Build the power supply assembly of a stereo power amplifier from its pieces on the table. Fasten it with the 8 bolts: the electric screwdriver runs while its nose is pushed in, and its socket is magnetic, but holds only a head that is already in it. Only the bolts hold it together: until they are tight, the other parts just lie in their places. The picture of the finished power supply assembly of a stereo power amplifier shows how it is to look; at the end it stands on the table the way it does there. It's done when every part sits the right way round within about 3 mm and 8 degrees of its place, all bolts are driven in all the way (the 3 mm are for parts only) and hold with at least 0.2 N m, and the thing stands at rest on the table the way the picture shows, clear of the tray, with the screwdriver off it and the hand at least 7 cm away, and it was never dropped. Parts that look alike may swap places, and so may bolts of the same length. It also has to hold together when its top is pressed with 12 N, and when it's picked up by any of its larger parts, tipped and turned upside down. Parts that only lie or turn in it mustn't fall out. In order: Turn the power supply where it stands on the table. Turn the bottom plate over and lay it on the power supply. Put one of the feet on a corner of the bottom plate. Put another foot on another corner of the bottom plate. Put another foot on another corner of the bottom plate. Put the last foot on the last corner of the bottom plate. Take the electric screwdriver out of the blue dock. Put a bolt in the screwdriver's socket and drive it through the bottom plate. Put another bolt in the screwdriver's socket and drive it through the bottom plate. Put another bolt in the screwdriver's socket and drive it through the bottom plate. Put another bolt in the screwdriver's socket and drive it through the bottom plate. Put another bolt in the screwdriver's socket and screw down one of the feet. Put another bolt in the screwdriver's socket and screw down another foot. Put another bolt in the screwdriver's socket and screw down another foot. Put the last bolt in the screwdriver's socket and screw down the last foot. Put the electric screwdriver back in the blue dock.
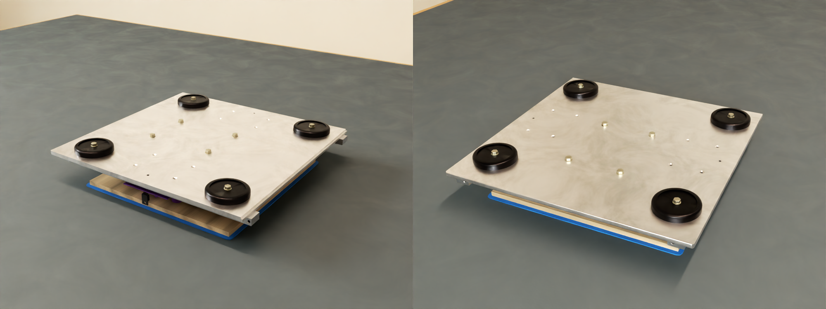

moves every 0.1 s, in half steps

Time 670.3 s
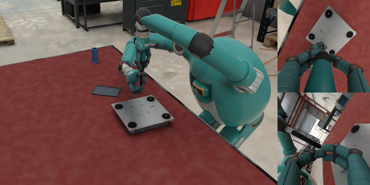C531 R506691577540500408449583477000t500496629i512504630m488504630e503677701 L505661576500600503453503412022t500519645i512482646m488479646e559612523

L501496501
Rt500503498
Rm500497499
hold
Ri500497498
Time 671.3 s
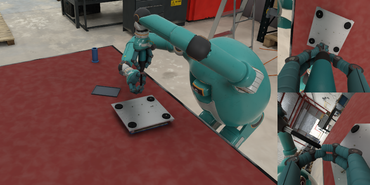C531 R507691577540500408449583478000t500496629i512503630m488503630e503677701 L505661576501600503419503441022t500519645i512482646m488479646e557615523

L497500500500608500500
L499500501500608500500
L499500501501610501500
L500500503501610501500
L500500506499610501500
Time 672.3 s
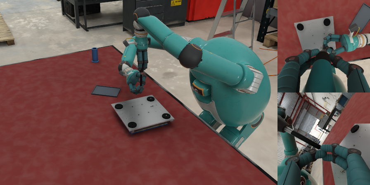C531 R506692577540500408449583478000t500498627i512502630m488503630e503677701 L504661578501600499487501599022t500519645i512482646m488479646e551624524

L503500503499586501500
L501502501500564500500
L500500500500538500500
hold
L500496500
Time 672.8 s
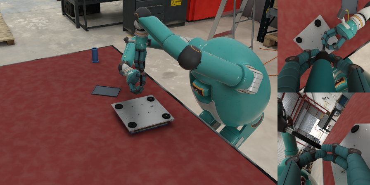C531 R506691577540500408449583478000t500497628i512502631m488504630e503677701 L505661578500600499528501596022t500519645i512482646m488479646e550626524

L500494500
hold
hold
hold
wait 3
Rt500501500 L500496500
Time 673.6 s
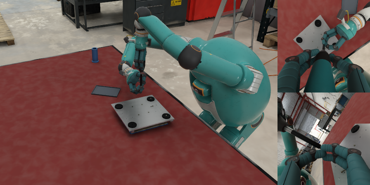C531 R507691577540500408449583477000t500497628i512502631m488504630e503677701 L505661578500600499528501596022t500519645i512482646m488479646e550626524

L503492500
L506484500e507482502
L509476497
L510476496500502500500e513474502
R500502500 L510482499499502499500
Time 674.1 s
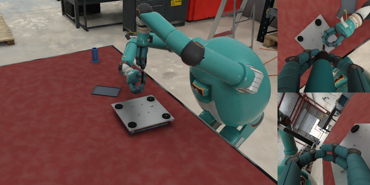C531 R507692577540500408449583478000t500497628i512502631m488504630e503677701 L506657577500600499528501596022t500519645i512482646m488479646e553621524

L507486499
L503492500
Le504492499
hold
hold
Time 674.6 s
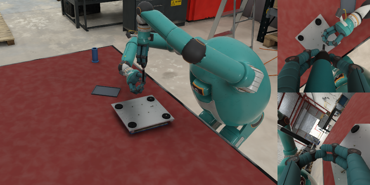C531 R507692577540500408448583478000t500497628i512502631m488504630e503677701 L507655577500600498529502596022t500519645i512482646m488479646e554619524

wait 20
Lm500530485
hold
hold
L500500500
L496508501
L489518502
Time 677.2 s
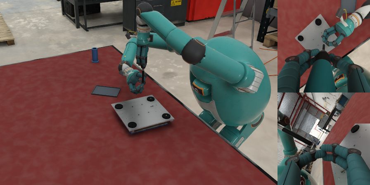C531 R507692577540500408448583478000t500497628i512502631m488504630e503677701 L506657577500600498529502596022t500519645i512482646m488479646e553620524

L489522502
L494520503t500469484
L499514501
L500508500500498500500
L499502499500478500500
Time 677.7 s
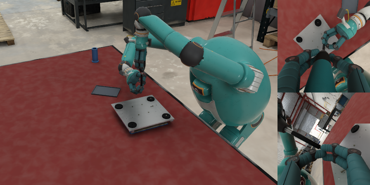C531 R507692577540500408449583478000t500497628i512502631m488504630e503677701 L505661578501600498526502597022t500519645i512482646m488479646e552622524

L499500499500452500500
L499500499500424500500
L499500499500402500500
L497500497500392500500e513480505
L500500497500390500500
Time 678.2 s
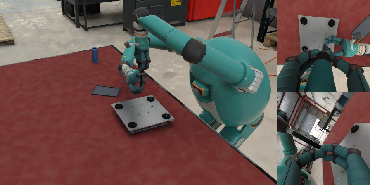C531 R506692577540500408449583478000t500497628i512502631m488504630e503677701 L505662577502600499455502589022t500519645i512482646m488479646e554619525

Rm500497499 L500498497500390500500
Rt500502499 L500498497500392500500
Rt500501499 L500500497500390500500
L501500499500390500500e517476501
Rt500502499 L503500500500390500500
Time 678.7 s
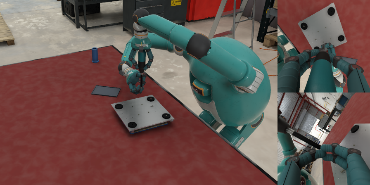C531 R506692577540500408449583478000t500497628i512502630m488503630e503677701 L505662576503600501400503495022t500519645i512482646m488479646e557614525

L503500500500390500500
Ri500497498m500496498 L503500500500394500500e507492493
Rt500503499 L504498499501398501500e502502487
L503500500501414501500
Rt500503498i500497498m500495498 L501502501500434500500e500504494
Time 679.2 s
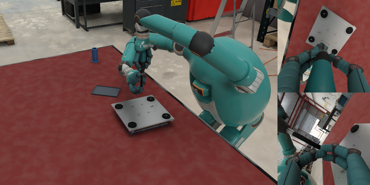C531 R506692577540500408449583478000t500498628i512502630m488503630e503677701 L506662576501600503443503418022t500519645i512482646m488479646e559611524

Rt500504498i500496498 L501498501500462500500
Rt500504497i500495497m500494497 Le495512491
L500496500501498501500
Rt500505497i500495497 L500494500
Ri500495497m500493497
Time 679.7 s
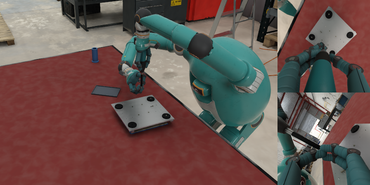C531 R506692577540500408449583477000t500498628i512500629m488503630e503677701 L506661576501600503452503412022t500519645i512482646m488479646e558613523

Ri500495497m500493496
hold
Rt500505496
hold
L497500500500504500500
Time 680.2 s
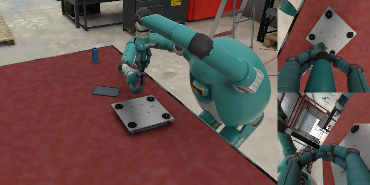C531 R506692577540500408449583478000t500499627i512499629m488502630e503677701 L506661576501600503452503412022t500519645i512482646m488479646e559613523

Rt500505497 L497500500500524500500
L499500499501550501500
L497502500501578501500
L497502500500600503500
L497500503500608503500
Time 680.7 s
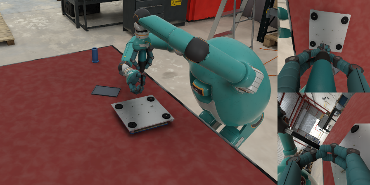C531 R506692577540500408449583478000t500499627i512500629m488502630e503677701 L505661576502600502412503452022t500519645i512482646m488479646e556617523

L496500501501610501500
Rm500494497 L497500503501610501500
Rt500502499i500499500m500496498 L497500503501610501500
Rt500501500i500501501m500497499 L497500506501610501500
Rt500496502i500506503m500501500 L498500507501610501500
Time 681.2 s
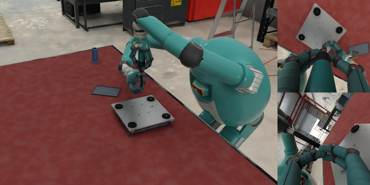C531 R506691577540500408449583477000t500498628i512498628m488503631e503677701 L504662577503600500420503561022t500519645i512482646m488479646e552623524

Rm500501500 L501500507501610501500e494510500
L501498504504608502500e503496500
Rt500500499i500503502m500499499 L501498504504606502500
Rt500505498i500497500m500495498 L501500504501600501500e499504499
Rt500502499i500499500m500498499 L501498504501584501500
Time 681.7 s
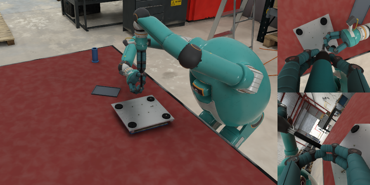C531 R506691577540500408448583477000t500497628i512501629m488503631e503677701 L505662578502600498506502600022t500519645i512482646m488479646e551625525

Ri500500501 L501500501503564500500e506490495
Rt500502499i500498500m500497498 L501500501503536500500
Rt500499500i500502501m500500499 L501496501
L501496501
L500494500
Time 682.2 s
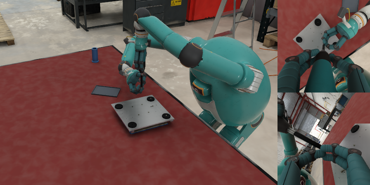C531 R506691577540500408449583477000t500496628i512502629m488504630e503677701 L505662578502600498529502596022t500519645i512482646m488479646e551623524

Rt500502499i500500501m500498499
Rt500505498i500495499m500494498 L500496500
Rt500503499i500498500m500497499
Ri500497499m500496498
Ri500498499m500497498 L500498500
hold
L500496500
L501490499
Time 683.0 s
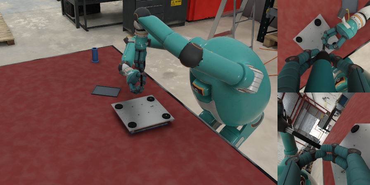C531 R506692577540500408449583477000t500497629i512501630m488503631e503677701 L505661578501600498528501596022t500519645i512482646m488479646e551623524

Rt500498501i500503501m500501500 L506480500
L510472499500500503500
Ri500502501 L511474498
Rt500501499i500500499m500499499 L510480499
Rt500502498i500499499m500498498 L504488499
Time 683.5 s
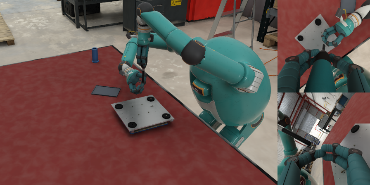C531 R507691577540500408449583477000t500496629i512503630m488504631e503677701 L507656577500600499528501596022t500519645i512482646m488479646e553620524

Ri500498499
Rt500503498i500498499m500497498
Rt500503498i500497499m500497498
Rt500504498
Ri500498499m500497498
Rt500503499
Rt500502499i500499499m500497499
Rm500498499
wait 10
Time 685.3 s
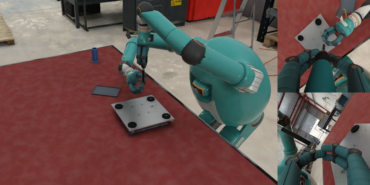C531 R506692577540500408449583478000t500497628i512502629m488503630e503677701 L507656577500600498528501596022t500519645i512482646m488479646e553620524

hold
hold
hold
hold
hold
hold
hold
hold
hold
hold
hold
hold
hold
hold
hold
Lm500530484
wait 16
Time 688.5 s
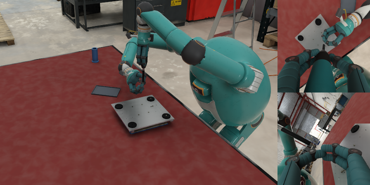C531 R506692577540500408449583478000t500497628i512502629m488503630e503677701 L507656577500600498528501596022t500519645i512482646m488479646e553620524

hold
hold
hold
hold
hold
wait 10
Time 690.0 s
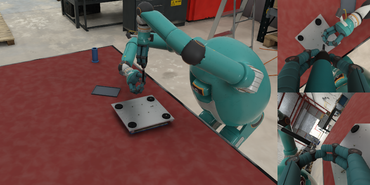C531 R506692577540500408449583478000t500497628i512502629m488503630e503677701 L507656577500600498528501596022t500519645i512482646m488479646e553620524

hold
hold
hold
hold
hold
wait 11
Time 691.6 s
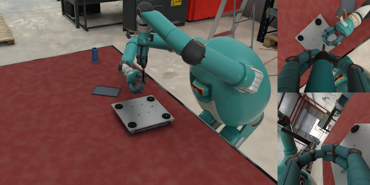C531 R506692577540500408449583478000t500497628i512502629m488503630e503677701 L507656577500600498528501596022t500519645i512482646m488479646e553620524

hold
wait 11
Lt500469485
hold
hold
Lt500469484
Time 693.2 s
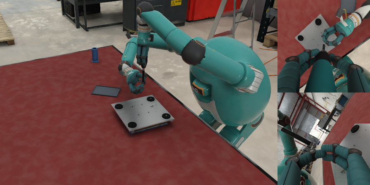C531 R506692577540500408449583478000t500497628i512502629m488503630e503677701 L507656577500600498528501596022t500520645i512482646m488479646e553620524

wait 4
Rt500499500i500501500m500500499
Rt500494501i500506501m500505500
Rt500491501i500509501m500508500
Rt500491501
hold
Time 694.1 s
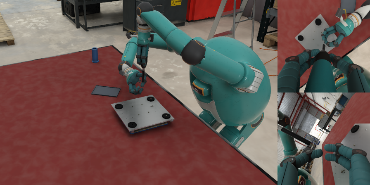C531 R506692577540500408449583478003t500489629i512509630m488510630e503677701 L507656577500600498528501596022t500520645i512482646m488479646e553620524

hold
Ri500501500
Rm500501500
L500490500
L500484497
R498502507 L498478489500494500500
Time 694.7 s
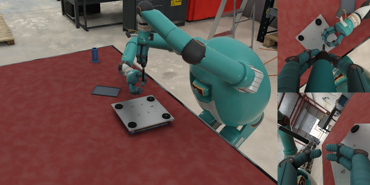C531 R506692577540500408449583478008t500487629i512512630m488512630e503677701 L507654577500600498528501596022t500520645i512482646m488479646e553620524

R495504513501498504500 L493480471500488500500
R495498515509498519500 L486492450500478500500
R500490514519496535500 L480510431500470500500
R511484506526492552500t500501500m500499500 L479526424500466500500
R518482499532486563500t500503500i500498500m500497500 L477536426500466500500
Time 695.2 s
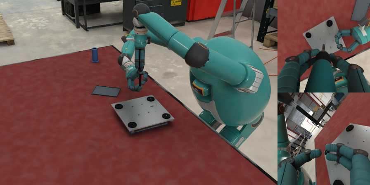C531 R507691580541522411430570485008t500487629i512512630m488512630e504663703 L503655563501600499506501600022t500520645i512482646m488479646e555621517

R520486495534482566500t500504499i500497499m500497499 L478546430499468499500e510518461
R519494494537478566500t500508495i500493496m500493496 L481552436499472499500
R517504492540470567500t500513492i500489494m500490494 L484560439499472501500i500522491
R517512489543464564500t500510493i500491495 L481568438499472501500
R517522486546460561500t500505497i500496498m500496498 L484568444500478500500
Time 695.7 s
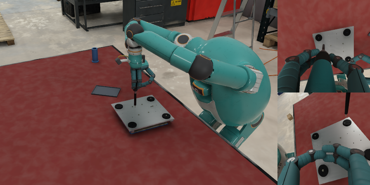C531 R512692579530573439405522479000t500497624i512504627m488504626e495654690 L497671544501600498478502597022t500520645i512482646m488479646e557629506

R517528486548456557500t500498502i500501502m500501502 L487562454500482500500
R519538488551452551500t500492505i500507504m500506504e451490357 L493550471500488500500
R520550489554448546500i500506504 L495538488500494500500
R519556491547454536500t500492503i500507502m500507502 L499524499
R516558493537464525500i500504501m500504501 L500518500
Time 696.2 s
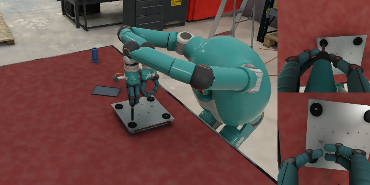C531 R516702577509598485417499444001t500490629i512509630m488509630e483653652 L495683538502600499468502595022t500520645i512482646m488479646e558635501

R510542496525478515500 L500504500
R504526499511490506500
R503512500503496503500
R501506501
hold
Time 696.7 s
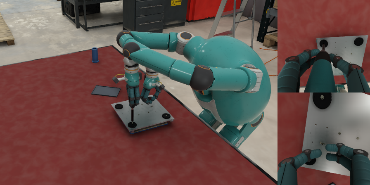C531 R518711577500600501426500432008t500487629i512512631m488512630e483655643 L495685538502600499468502595022t500520645i512482646m488479646e558635500

hold
hold
hold
hold
hold
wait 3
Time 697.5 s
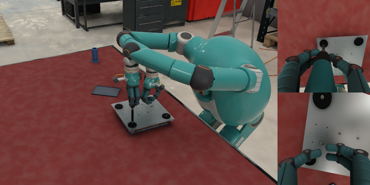C531 R518711577500600500426500433008t500487629i512512631m488512630e483655643 L495685537502600499468502595022t500520645i512482646m488479646e558635500

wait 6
Lm500530485
hold
hold
hold
hold
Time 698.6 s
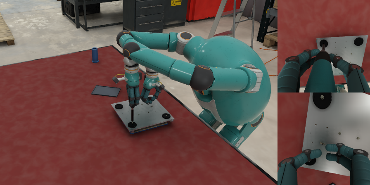C531 R518711577500600500426500433008t500487629i512512631m488512630e483655643 L495685537502600499468502595022t500520645i512482646m488479646e558635500

hold
hold
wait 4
L500500500
L500502500
L501504499
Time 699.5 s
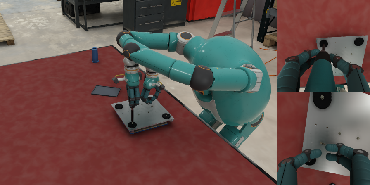C531 R518711577500600500426500433008t500487629i512512631m488512630e483655643 L495685537502600499468502595022t500520645i512482646m488479646e558635500

L501506499
L500504500
L500502500
L500504500
hold
L500498500
hold
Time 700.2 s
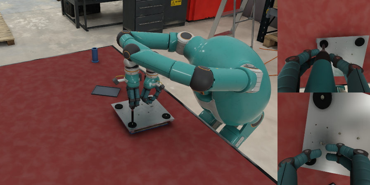C531 R518711577500600500426500433008t500487629i512512631m488512630e483655643 L495686537502600499468502595022t500520645i512482646m488479646e558636500

hold
hold
hold
hold
hold
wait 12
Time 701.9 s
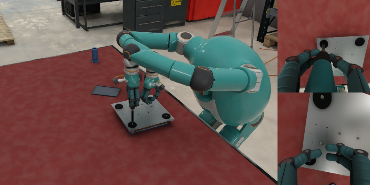C531 R518711577500600500426500433008t500487629i512512631m488512630e483655643 L495686537502600499468502595022t500520645i512482646m488479646e558636500

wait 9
L500496500
hold
hold
L499500501
L497500500
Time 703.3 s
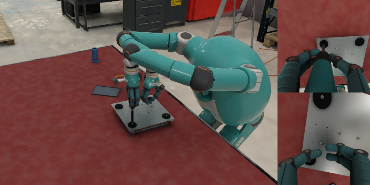C531 R518711577500600500426500433008t500487629i512512631m488512630e483655643 L495686537502600499468502595022t500520645i512482646m488479646e558636500

L499500499
hold
L503500500
hold
L501500501
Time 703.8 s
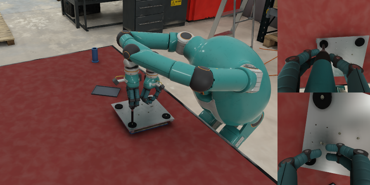C531 R518711577500600500426500433008t500487629i512512631m488512630e483655643 L495687537502600499468502595022t500520645i512482646m488479646e558636500

hold
L499500501
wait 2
L499498499
L501498499
hold
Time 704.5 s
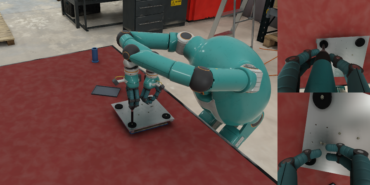C531 R518711577500600500426500433008t500487629i512512631m488512630e483655643 L495687537502600499468502595022t500520645i512482646m488479646e558636500

L503500500
L501500501
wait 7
Li500522490
hold
hold
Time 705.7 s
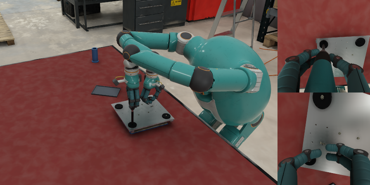C531 R518711577500600500426500433008t500487629i512512631m488512630e483655643 L495687537502600499468502595022t500520645i512482646m488479646e558636500

hold
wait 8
L499498499
hold
hold
hold
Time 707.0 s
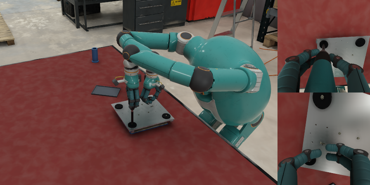C531 R518711577500600500426500433008t500487629i512512631m488512630e483655643 L495687537502600499468502595022t500520645i512482646m488479646e558636500

L499500499
hold
L500502500
hold
L500502503
